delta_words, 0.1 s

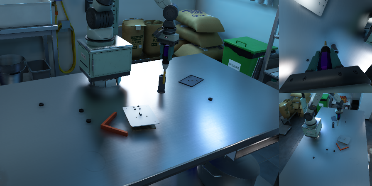R 163 501 1368, 0 100 -1, -82 0 57, 32. Camera 749, 3 46 89, 100 -6 0

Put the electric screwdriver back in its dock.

R right 4 up 11 away 50 ccw 6 close 32
